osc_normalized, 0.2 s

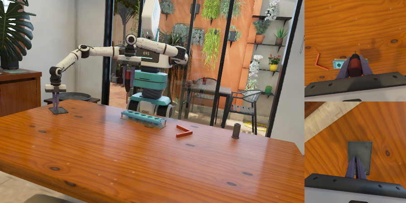R 525 -492 21, 0 0 -100, -78 63 0, 6. L 518 49 271, -1 0 -100, 2 -100 0, 34. Base. Camera 1725 634 500, -92 -32 -23, -35 93 10

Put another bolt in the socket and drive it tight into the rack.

[-0.002, -0.002, -0.027, 0.000, 0.000, 0.000, 0.91, 0.000, 0.000, 0.000, 0.000, 0.000, 0.000, 1.00, 0.000, 0.000, 0.000]
